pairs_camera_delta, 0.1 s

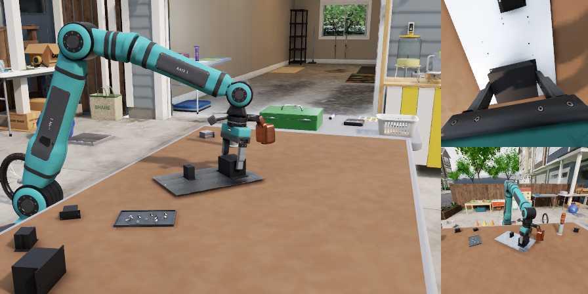R 38 49 1537, -11 98 18, -49 -22 84, 85. Camera 475, 0 -97 -25

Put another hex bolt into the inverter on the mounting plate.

position x=+2 y=-26 z=-5 rotation rx=+0.0 ry=+0.1 rz=-0.1
